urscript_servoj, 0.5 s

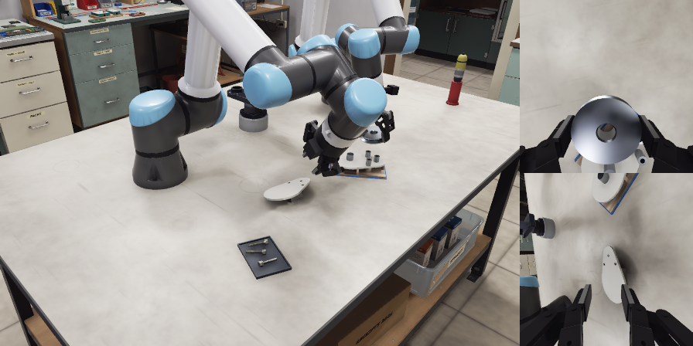R joints -3 15 105 81 75 95, 453 -246 134, -59 28 -76, 76 -13 -64, 40. L joints 35 15 114 124 105 -67, 419 78 90, 9 27 -96, 97 -24 2, 78. Camera 1019 -997 628, -61 62 -50, 71 71 0
servoj([-0.0497, 0.2645, 1.8278, 1.4196, 1.3167, 1.6646]) # right
rq_move(136) # right
servoj([0.6195, 0.2546, 1.9937, 2.1576, 1.8392, -1.1744]) # left
rq_move(23) # left

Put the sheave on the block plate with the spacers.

servoj([-0.1312, 0.3060, 1.7676, 1.2796, 1.4239, 1.7066]) # right
servoj([0.7625, 0.3711, 1.8284, 2.0769, 1.8415, -1.1344]) # left
rq_move(76) # left
